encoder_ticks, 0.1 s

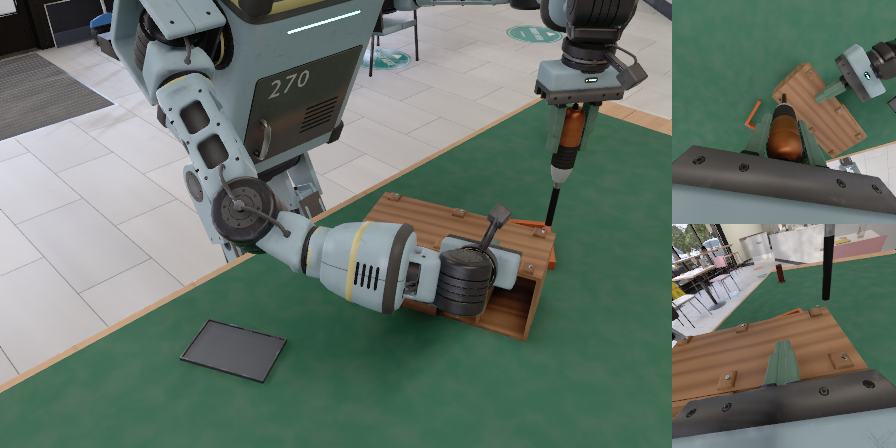R joints 78 15 -54 54 118 -82 -89, 546 -5 151, -32 88 -35, 94 35 1, 0. L joints 122 13 -87 64 97 -99 17, 590 82 322, 1 0 -100, -57 -82 0, 34. Torso joints 444. Base. Camera 945 -726 752, -59 56 -58, 69 72 -1
2938,2218,1435,2659,3395,1114,1036,0,3441,2201,1055,2778,3148,926,2237,34,444,0,0,2048

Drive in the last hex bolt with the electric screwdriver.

2938,2217,1433,2655,3391,1114,1036,0,3430,2224,1054,2805,3143,931,2240,23,444,0,0,2048
